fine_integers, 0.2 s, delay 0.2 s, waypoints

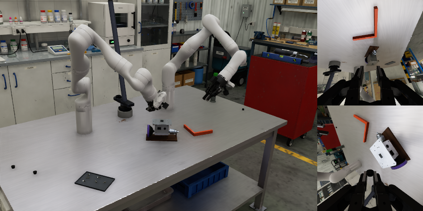R 417 -68 221, -36 65 -67, 1 -71 -70, 14. L 471 272 221, -16 -68 -72, 93 -35 13, 31. Camera 1560 -1043 804, -71 61 -36, 64 77 4
41750,-6775,22137,-23314,-1840,4296,1412,47112,27209,22071,21036,13683,-7397,3071

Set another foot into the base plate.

41235,-6894,20920,-24766,-1348,5356,16,46452,32505,20945,21437,14736,-6965,3070
